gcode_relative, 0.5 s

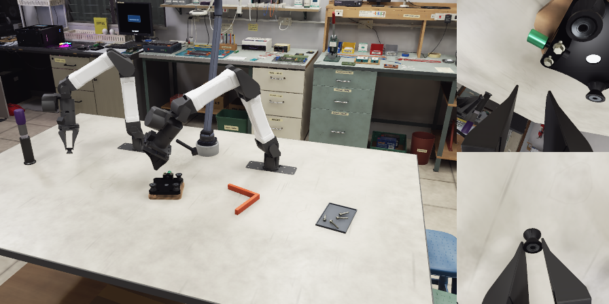R 295 -481 79, 26 10 -96, 58 -81 7, 23. L 338 -59 89, 4 -63 -78, 89 37 -25, 38. Camera 1578 656 777, -86 -30 -41, -33 94 -1

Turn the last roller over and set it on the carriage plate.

T1 G91 G1 X54.3 Y85.4 Z32.9 A8.6 B-15.3 C11.7 S19.2
T2 G91 G1 X15.7 Y-45.7 Z21.6 A-15.7 B17.4 C15.8 S38.3
